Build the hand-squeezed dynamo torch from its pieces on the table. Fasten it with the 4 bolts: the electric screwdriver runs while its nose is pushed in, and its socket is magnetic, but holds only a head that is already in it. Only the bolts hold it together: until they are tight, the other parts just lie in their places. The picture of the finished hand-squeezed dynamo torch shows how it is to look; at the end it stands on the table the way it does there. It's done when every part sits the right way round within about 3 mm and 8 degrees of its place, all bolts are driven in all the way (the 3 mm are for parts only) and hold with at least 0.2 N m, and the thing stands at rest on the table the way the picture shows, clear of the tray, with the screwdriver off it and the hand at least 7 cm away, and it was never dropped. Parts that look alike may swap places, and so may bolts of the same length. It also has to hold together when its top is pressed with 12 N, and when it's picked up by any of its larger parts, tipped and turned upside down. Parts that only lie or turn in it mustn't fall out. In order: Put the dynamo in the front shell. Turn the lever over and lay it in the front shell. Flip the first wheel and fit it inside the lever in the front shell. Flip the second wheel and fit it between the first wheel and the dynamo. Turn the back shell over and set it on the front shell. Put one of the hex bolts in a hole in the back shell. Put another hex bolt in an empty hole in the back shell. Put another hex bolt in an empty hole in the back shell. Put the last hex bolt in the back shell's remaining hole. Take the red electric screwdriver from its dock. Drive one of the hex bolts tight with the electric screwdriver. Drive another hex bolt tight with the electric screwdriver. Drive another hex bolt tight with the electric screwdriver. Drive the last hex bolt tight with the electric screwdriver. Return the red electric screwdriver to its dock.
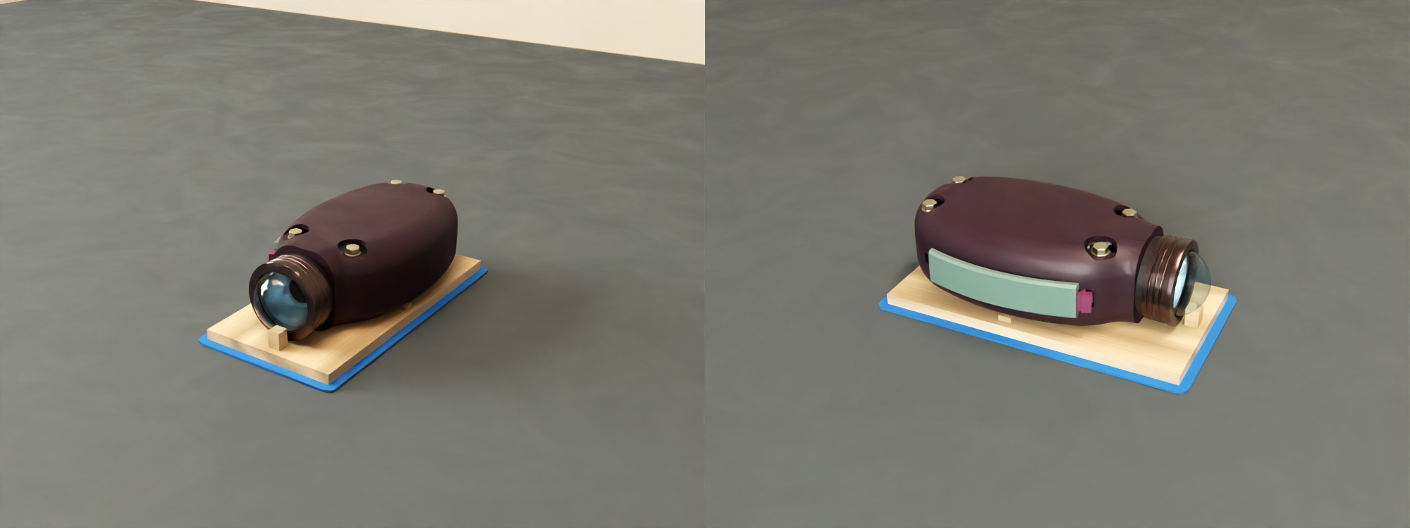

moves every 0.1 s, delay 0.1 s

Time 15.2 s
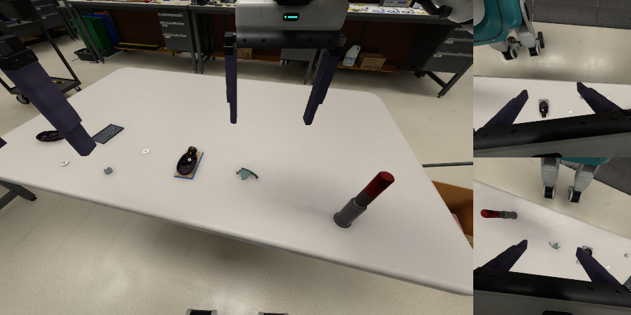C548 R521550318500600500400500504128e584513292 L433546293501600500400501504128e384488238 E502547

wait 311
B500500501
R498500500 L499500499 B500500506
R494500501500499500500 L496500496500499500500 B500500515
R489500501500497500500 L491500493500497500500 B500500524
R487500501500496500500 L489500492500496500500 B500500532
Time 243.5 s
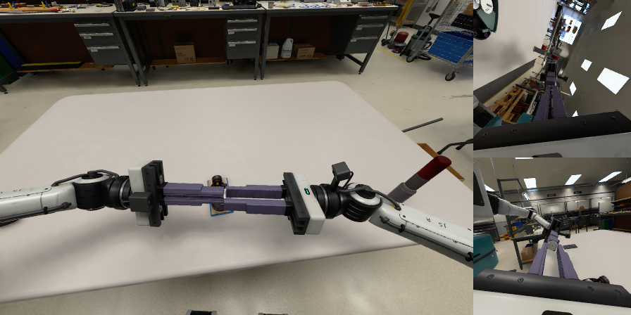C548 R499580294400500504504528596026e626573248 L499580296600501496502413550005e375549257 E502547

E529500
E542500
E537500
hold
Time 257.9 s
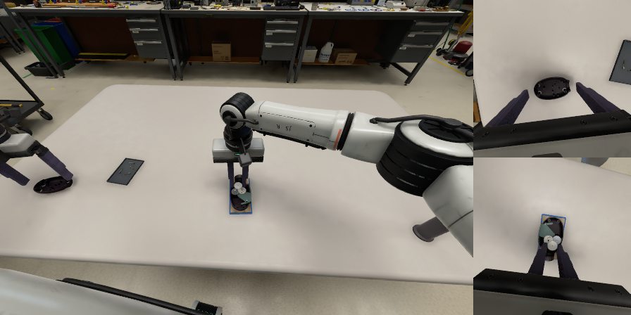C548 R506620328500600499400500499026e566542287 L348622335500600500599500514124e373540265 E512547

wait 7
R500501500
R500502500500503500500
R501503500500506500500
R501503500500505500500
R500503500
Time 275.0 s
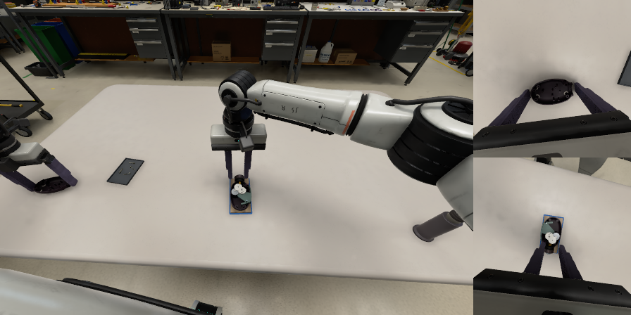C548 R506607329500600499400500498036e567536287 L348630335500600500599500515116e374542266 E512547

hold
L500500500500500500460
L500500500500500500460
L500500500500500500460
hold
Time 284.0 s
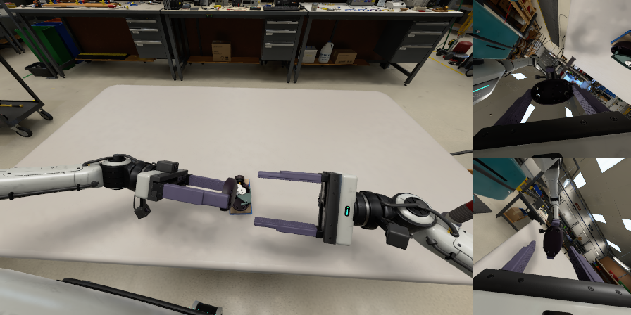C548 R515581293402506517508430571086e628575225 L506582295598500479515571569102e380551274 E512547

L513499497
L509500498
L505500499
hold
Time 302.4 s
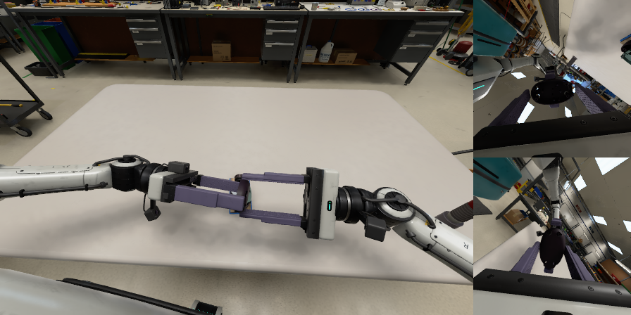C548 R507580295401505514507430571064e625577231 L510580294598500480514571569116e381551277 E512547

R502500500 L493500502
R504501500500500499500 L487500503
R505502501501500498500 L481501505502500500460
R505504503502500494500 L476503506506501501460
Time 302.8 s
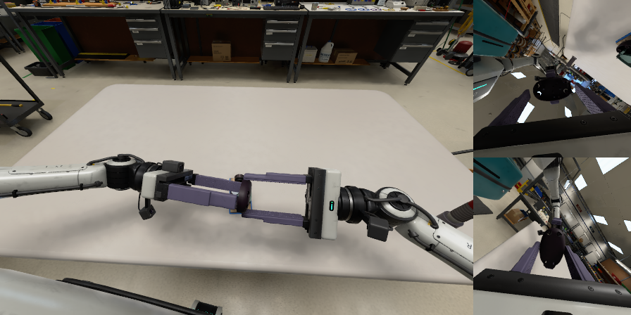C548 R509580295401506514506430571064e625576231 L505581296598500480514570570116e379549274 E512547

R503508505504499489500 L475504507510501502460
R500512508506498484500 L476506509516501503460
R498515511507498480500 L478508510522502504460
R497516512507497478500 L480509510525503505460
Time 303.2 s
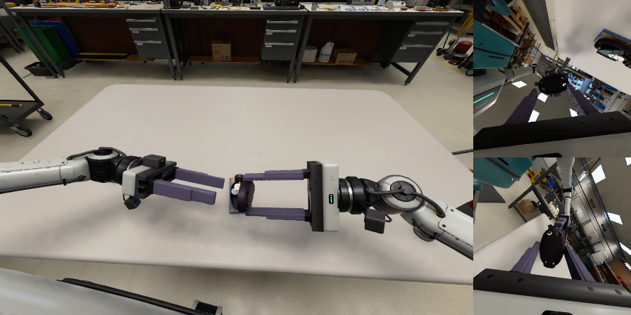C548 R509585298405527513487425565064e627568238 L494583300597510479513551585076e375545269 E512547

R498516512507496478500 L480510511526504505460
R498517513507495477500e491471535 L480510511527505505460
R498518513507495475500 L481510512526506505500
R499517513506494475500 L480510512525507505500
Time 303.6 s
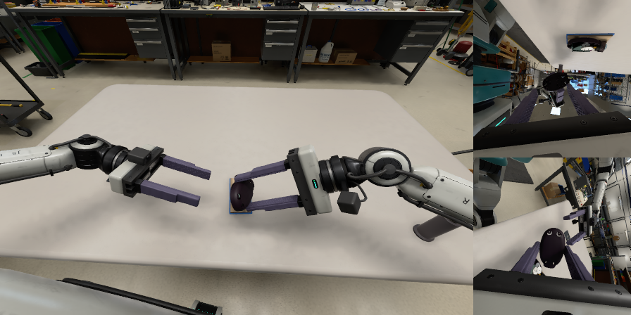C548 R508593304419558511456428554064e623556254 L485588305594526479518515597076e374543266 E512547

R499516513505493477500 L480510511525507505500
R499515513505492477500 L480510511525508505500
R499515513505492477500 L481510511524509506466
R500515513504491476500 L481510512524510506500
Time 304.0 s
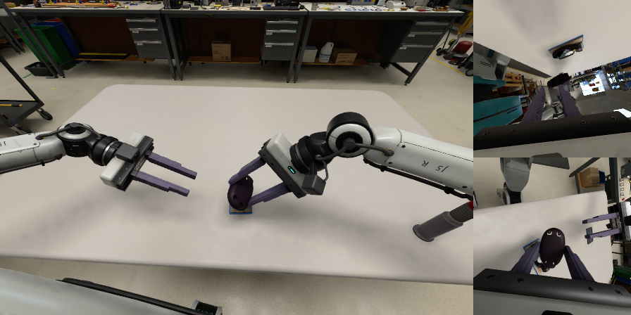C548 R507600310443582508428446542064e611547269 L476593310589541480530479593022e373541265 E512547

R500515513503490476500 L481509511524511505500
R500513513502490477500 L480509511523512505500
R500512512501490478500 L480508511523513506500
R501512512500489479500 L480509511522514506500
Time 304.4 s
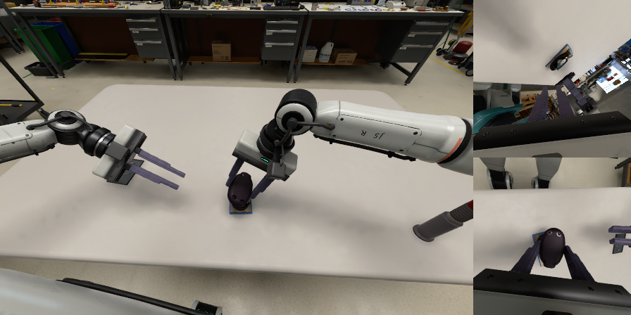C548 R508606316475597504407475528064e592538282 L467596316582555482549451573022e373541265 E512547

R501512512499489479500 L479510511521514506500
R500513511499491482500 L479509512521515506500
R500513508499493486500 L479509512521516506500
R501514505500495490500 L479509512520517507500
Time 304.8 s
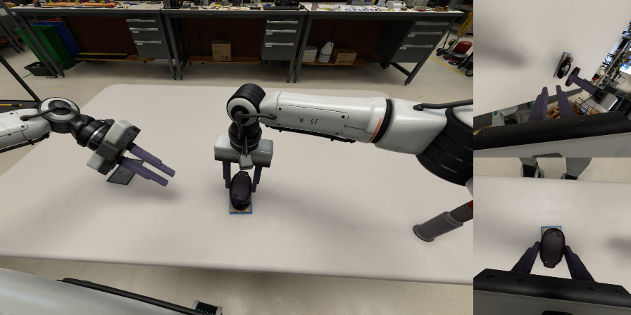C548 R508612320502600500401502514064e572536287 L458600321572568484567438540022e374540266 E512547

R501514503500497494500 L479509511520518507500
R501511502500498497500 L479509511519519507500
R501507501 L479509511518519507500
L478508512517519507500
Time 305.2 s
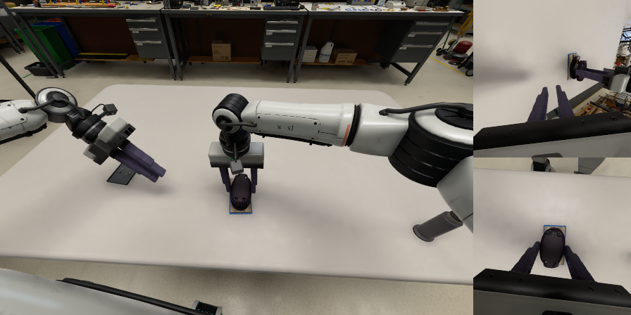C548 R509617321508600500401508511064e567538287 L448604326560579487580440500022e374541267 E512547

R500501500 L478508511516520507500
L479509511515521507500e503497506
L480509512514521508500
L479509512514521508500
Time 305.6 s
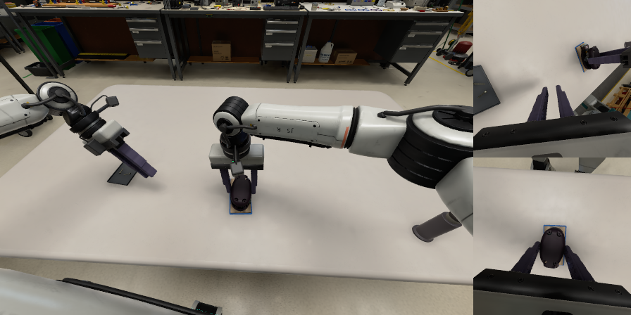C548 R509618321508600500401508511064e567538287 L439609331547588489579453461022e376541270 E512547

L479509511513522508500
L479508511512523508500
L479507511511523508500
L478507512510523508500
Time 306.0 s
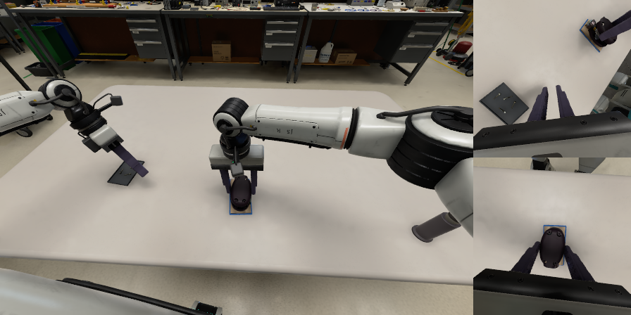C548 R509618321508600500401508511064e567538287 L429613336533594492564472428022e377542272 E512547

L478507512509524509500
L478507512509524509500
L478507512508524509500
L478508511506525510500
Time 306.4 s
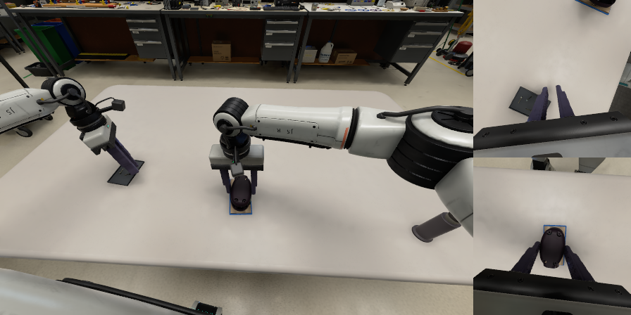C548 R509618321508600500401508511064e567538287 L420616341518598496535490407022e378542275 E512547

L478508511506525510500
L480509511505523509500e503498505
L483511509503519508500
L488512507502514506500
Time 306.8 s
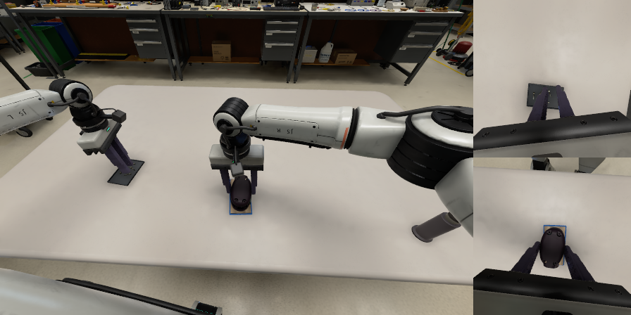C548 R509618321508600500401508511064e567538287 L411620345503600499501499400022e380543278 E512547

L492513504501509503500
L496511502501504501500
L499508500
hold
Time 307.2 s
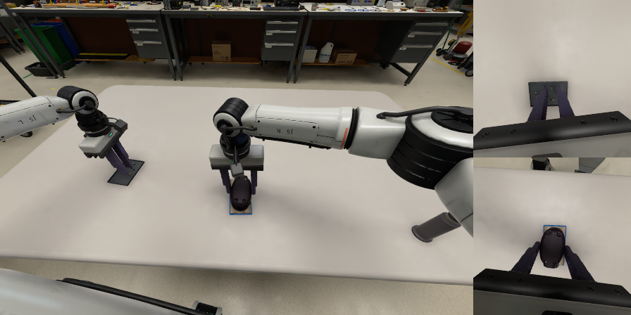C548 R509618321508600500401508511064e568538287 L408625346501600500493500400022e381544278 E512547

L500501500
hold
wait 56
R499501500500496500500
R497502500499490500500
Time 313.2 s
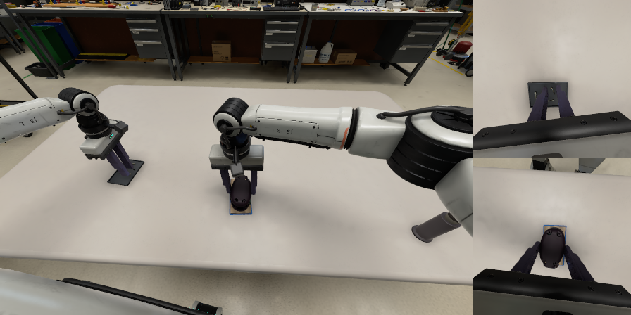C548 R509618321508600500401508510064e567538287 L408625346501600500493500400022e381544278 E512547

R497504500499490500500
R499504500500495500500
R500504500
R500504501
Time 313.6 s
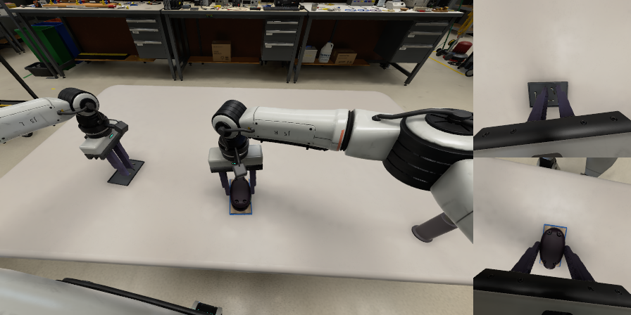C548 R508620321508600500400508499064e567539287 L408625346501600500493500400022e381544278 E512547

R500503501
R500502500
hold
R499501500
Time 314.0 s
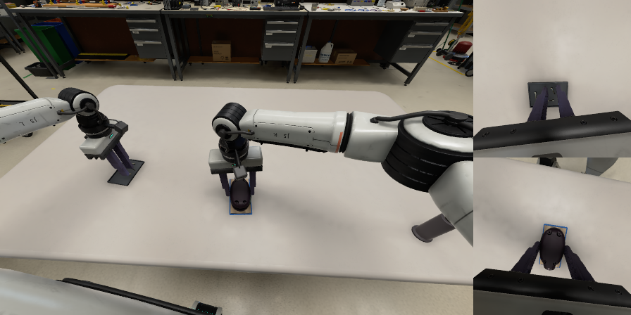C548 R508621322508600500400508499064e566540287 L408625346501600500493500400022e381544278 E512547

R499500500
R501500500
hold
R500500501
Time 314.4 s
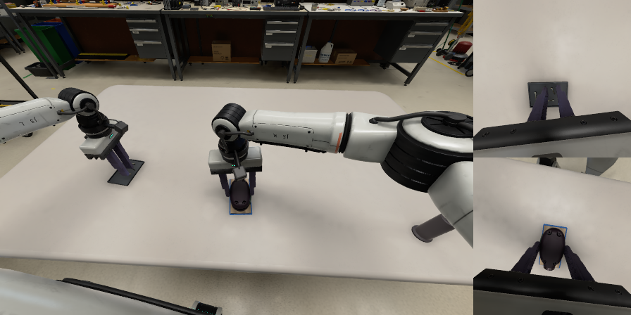C548 R508621322508600500400508499064e567540287 L408625346501600500493500400022e381544278 E512547

hold
R500500499
R500500499
R500500501
